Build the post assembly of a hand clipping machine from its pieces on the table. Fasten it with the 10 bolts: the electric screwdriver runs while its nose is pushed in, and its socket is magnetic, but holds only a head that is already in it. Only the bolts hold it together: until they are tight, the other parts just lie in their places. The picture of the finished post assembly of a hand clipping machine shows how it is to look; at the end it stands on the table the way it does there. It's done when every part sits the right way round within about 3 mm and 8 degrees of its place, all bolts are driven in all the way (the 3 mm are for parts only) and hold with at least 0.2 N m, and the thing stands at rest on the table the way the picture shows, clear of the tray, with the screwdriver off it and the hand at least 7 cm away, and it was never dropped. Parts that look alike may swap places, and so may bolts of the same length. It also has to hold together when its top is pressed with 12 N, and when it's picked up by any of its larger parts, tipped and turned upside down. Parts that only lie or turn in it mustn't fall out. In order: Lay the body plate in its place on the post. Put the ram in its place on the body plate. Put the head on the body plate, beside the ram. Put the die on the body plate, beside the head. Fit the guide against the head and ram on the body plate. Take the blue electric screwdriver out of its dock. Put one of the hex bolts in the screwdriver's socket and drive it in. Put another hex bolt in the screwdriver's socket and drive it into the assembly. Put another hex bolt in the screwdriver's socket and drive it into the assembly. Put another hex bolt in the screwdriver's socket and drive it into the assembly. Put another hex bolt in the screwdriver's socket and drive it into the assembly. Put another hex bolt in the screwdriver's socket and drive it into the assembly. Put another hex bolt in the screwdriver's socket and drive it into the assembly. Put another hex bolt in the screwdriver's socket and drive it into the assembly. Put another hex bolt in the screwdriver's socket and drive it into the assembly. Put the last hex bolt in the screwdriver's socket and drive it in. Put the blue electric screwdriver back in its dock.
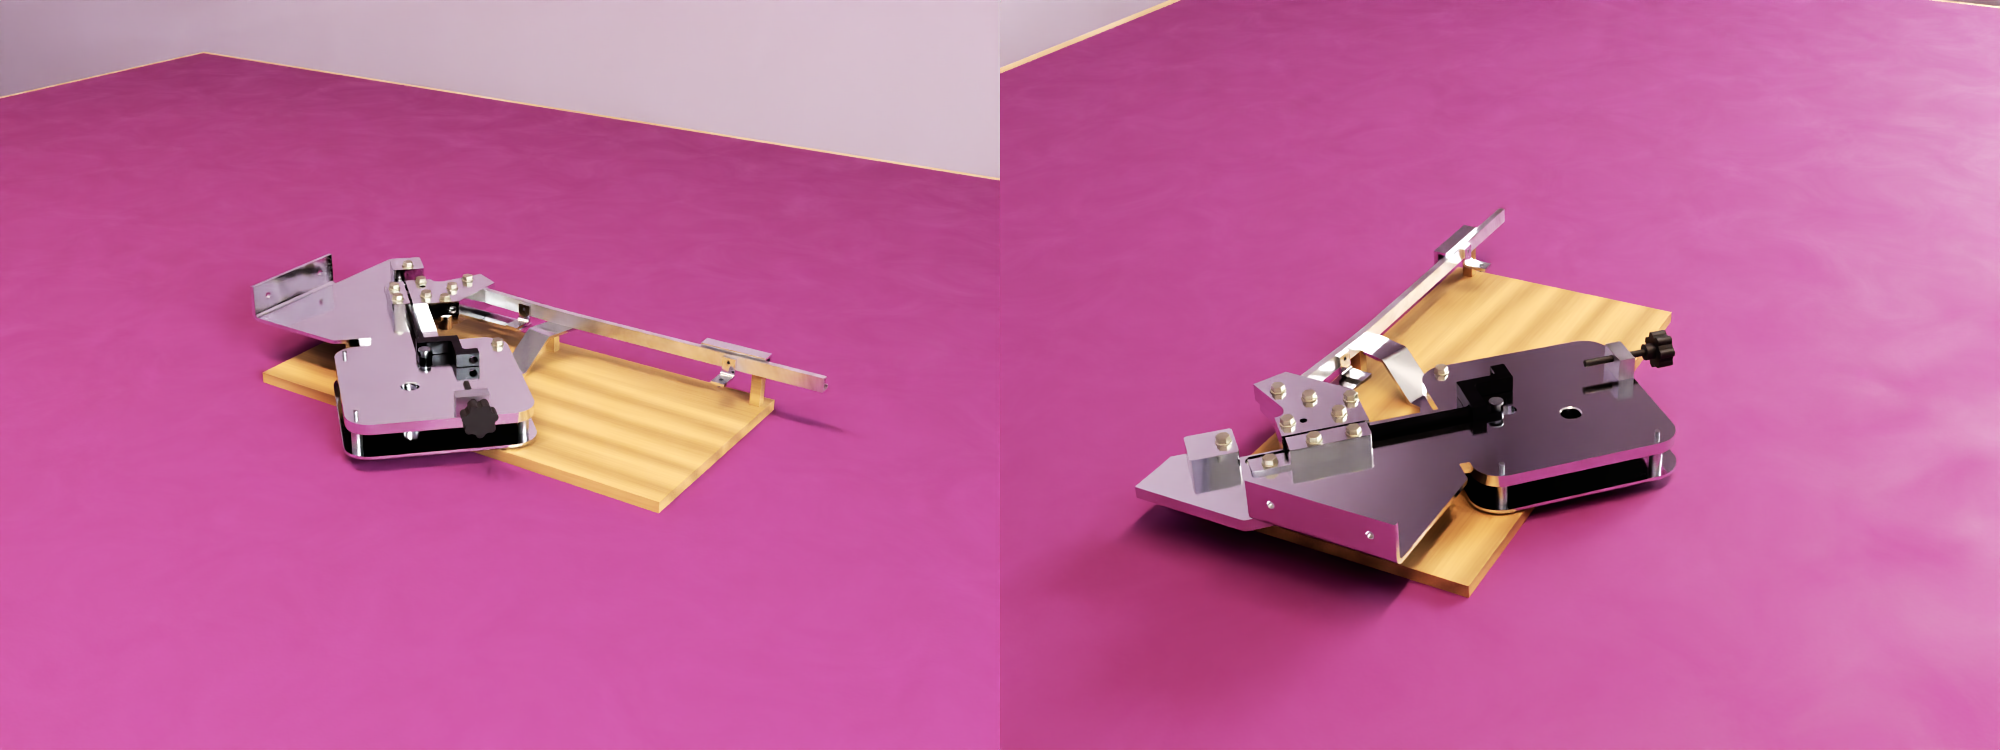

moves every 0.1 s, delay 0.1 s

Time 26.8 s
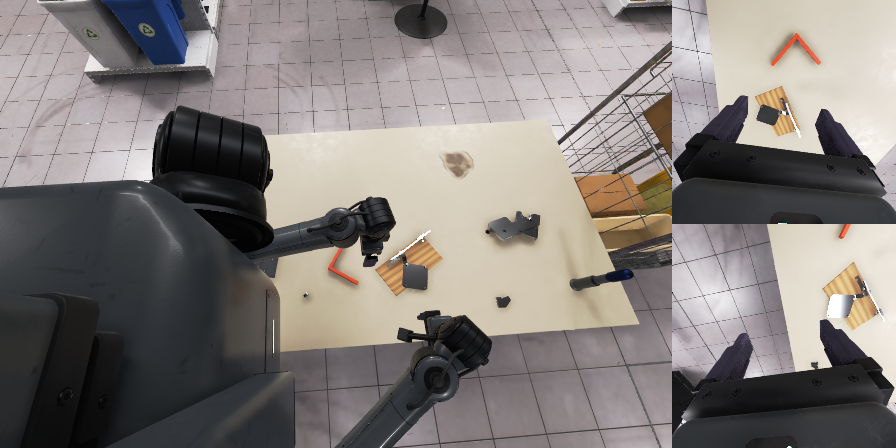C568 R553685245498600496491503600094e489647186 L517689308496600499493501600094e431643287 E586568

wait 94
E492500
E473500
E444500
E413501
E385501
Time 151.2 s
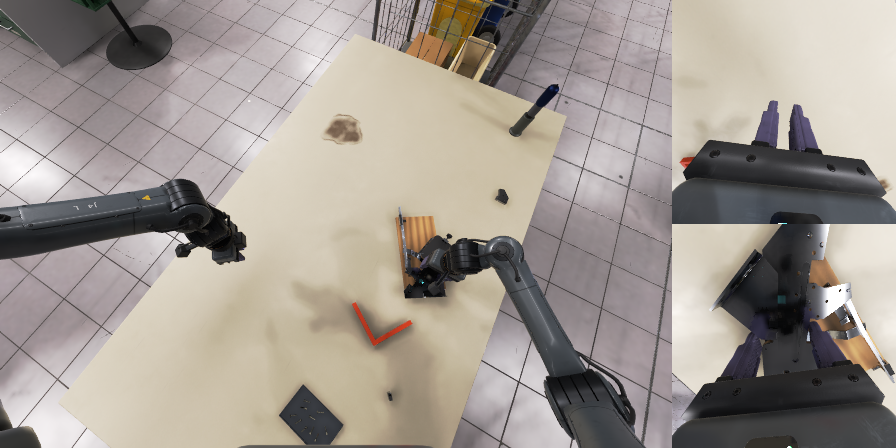C569 R574713290501600503413499549066e603636220 L428687299496600498482501598019e381571269 E500569

R498501501
R498501500501499502500
hold
R499501499500498502500
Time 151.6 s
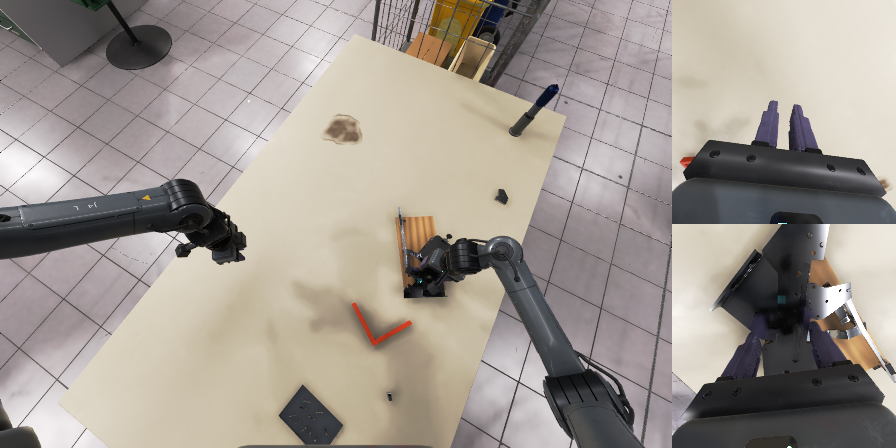C569 R574713290501600503413499549066e603636219 L428687299496600498482501598019e381571269 E500569

R500501499
R500502500500499501500
hold
hold
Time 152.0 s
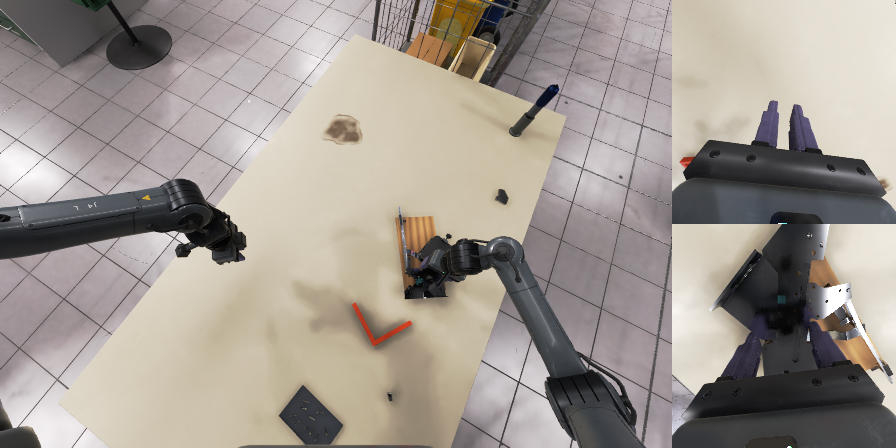C569 R574713290500600503412499547066e603636219 L428687299496600498482501598019e381571269 E500569

R499502500500501502500
hold
hold
hold
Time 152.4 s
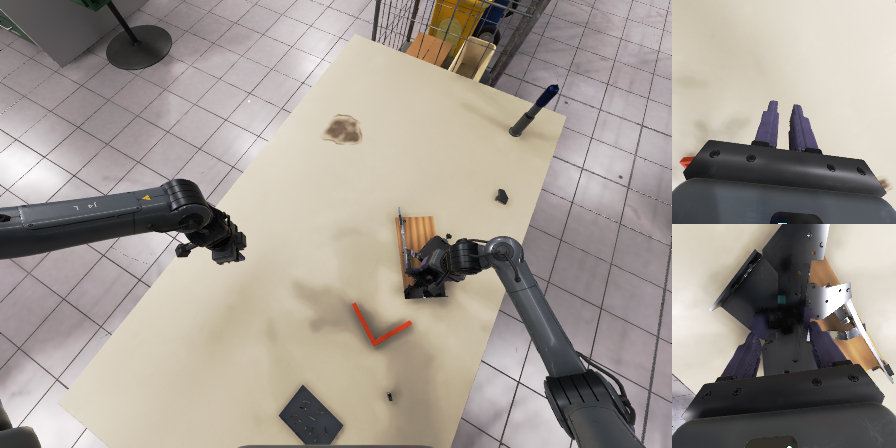C569 R574713290500600503412499548066e603636219 L428687299496600498482501598019e381571269 E500569

hold
Re490507493
hold
hold
hold
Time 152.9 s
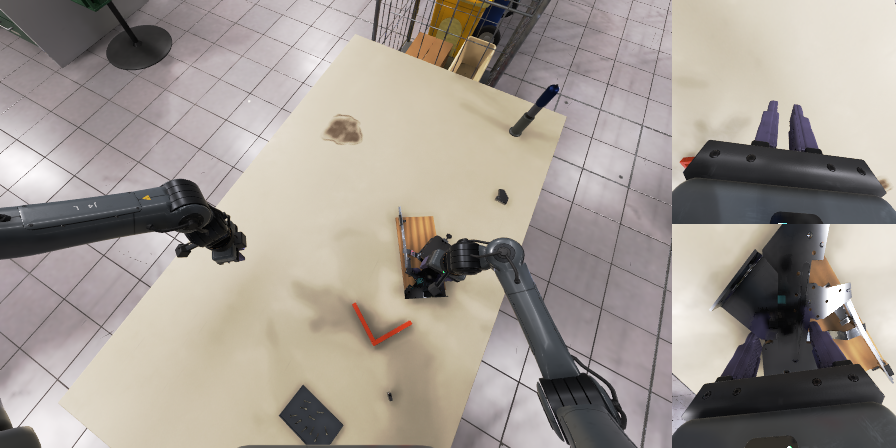C569 R574713290501600503412499548066e601638218 L428687299496600498482501598019e381571269 E500569

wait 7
R499502501
R499502502
R498502502
R496501502501499501500
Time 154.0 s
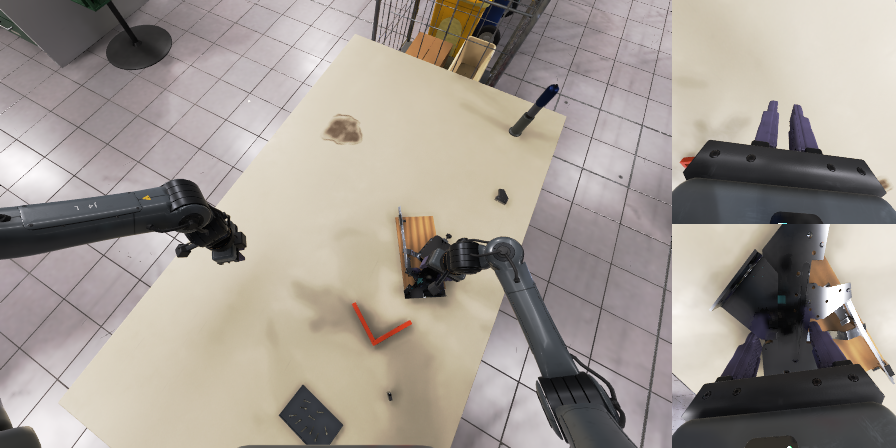C569 R574713290501600503412499548066e600638218 L428687299496600498482501598019e381571269 E500569

R495501500
R495501498
R498501497
R500501497500501502500
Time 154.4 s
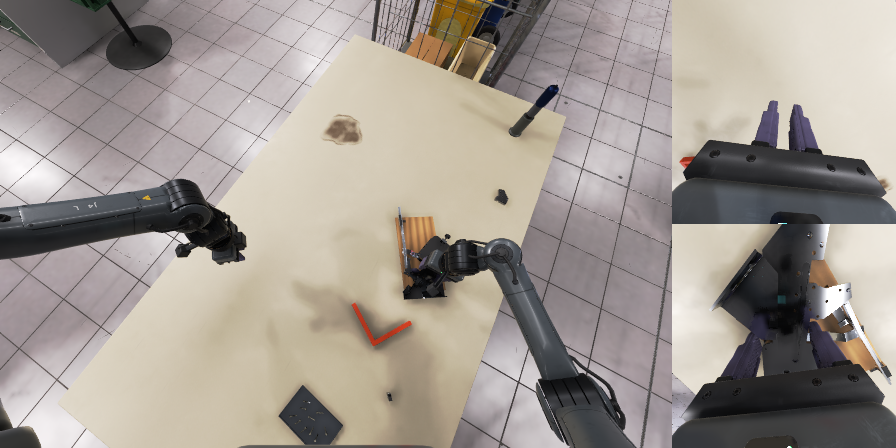C569 R574713290501600504412499547066e600638218 L428687299496600498482501598019e381571269 E500569

R502502498
R503503500
R502503502500502501500
R502503503500502501500
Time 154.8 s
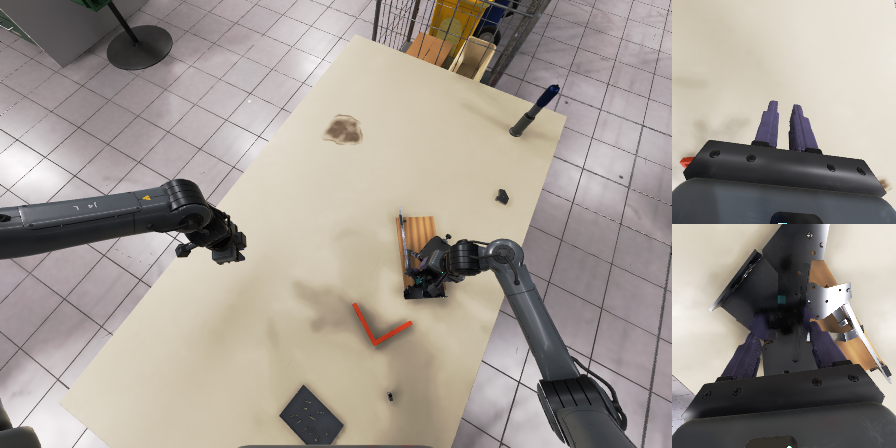C569 R574713290501600503412499548066e601638217 L428687299496600498482501598019e381571269 E500569

R500502503
R499501503
R498501501501499502500
R498500500
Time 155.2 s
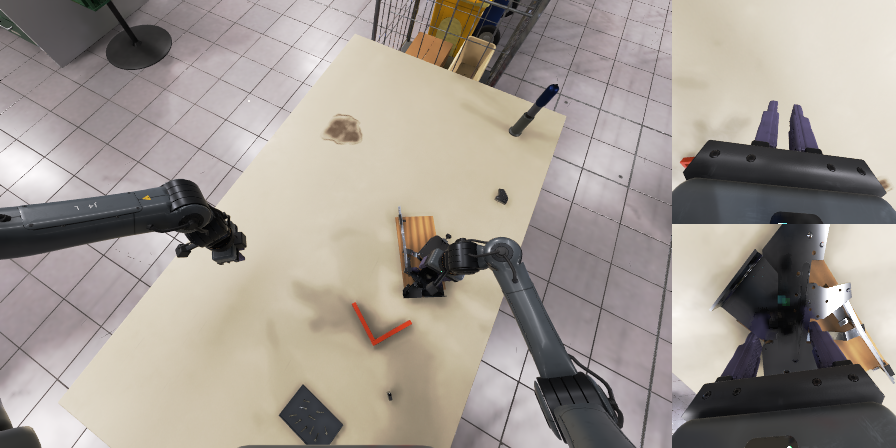C569 R574713290501600503413500549066e600638218 L428687299496600498482501598019e381571269 E500569

R499500498500498502500
R500501497
R501501498500499501500
R502502499
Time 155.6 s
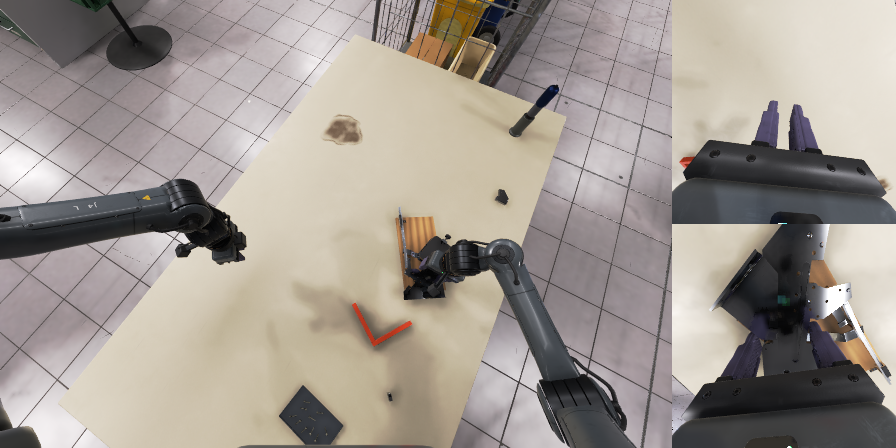C569 R574713290500600504412499547066e601638217 L428687299496600498482501598019e381571269 E500569

R502503501
R502503502500501501500
R501503503500502501500
R500502503
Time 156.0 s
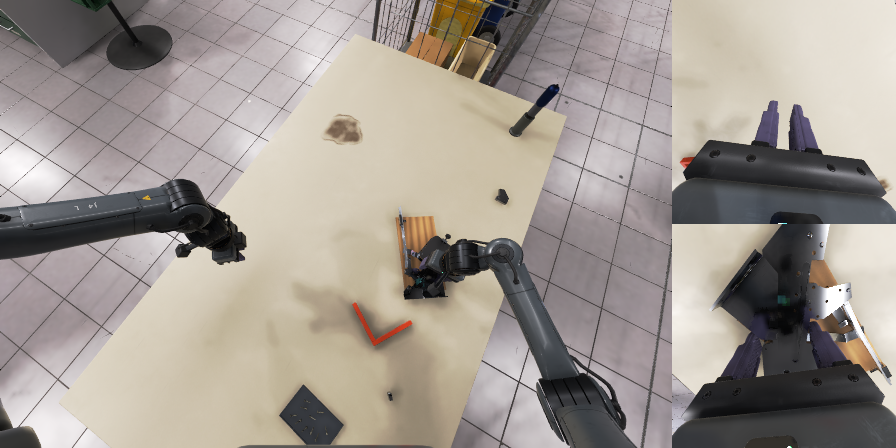C569 R574713290501600503412499548066e601638218 L428687299496600498482501598019e381571269 E500569

R499501502501501502500
R498501501501501502500
R499501500
R499501499
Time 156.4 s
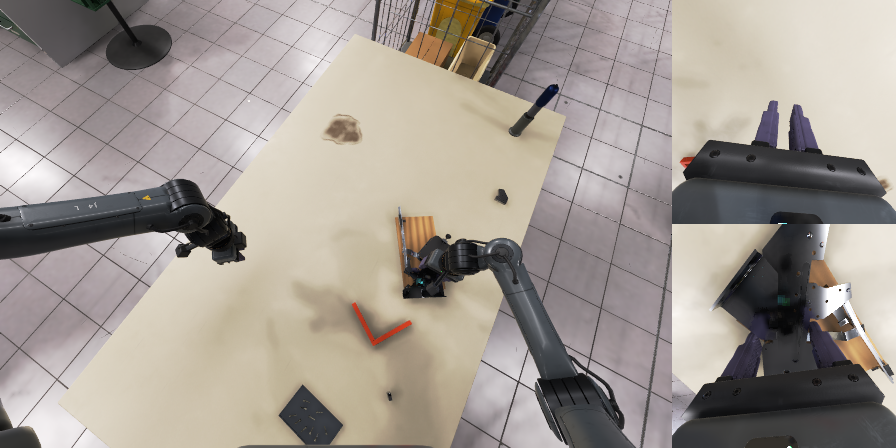C569 R574713290501600503413499549066e600638218 L428687299496600498482501598019e381571269 E500569

R500501499500499502500
R501501499
R502502500500499501500
R502503501500499501500
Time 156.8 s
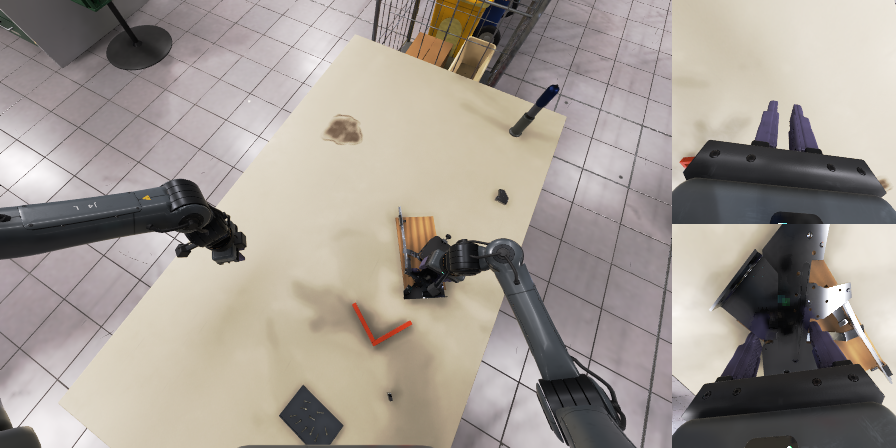C569 R574713290500600503412499548066e600638217 L428687299496600498482501598019e381571269 E500569

R501503501500499501500
R500502501
hold
R499501501
R499501500501501502500
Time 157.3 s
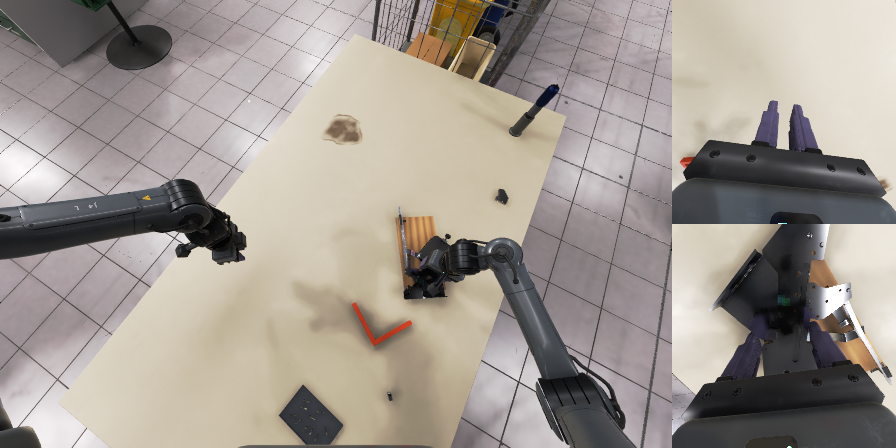C569 R574713290501600503412499547066e600638218 L428687299496600498482501598019e381571269 E500569

R499501500501502502500
R500501500
hold
R501501501
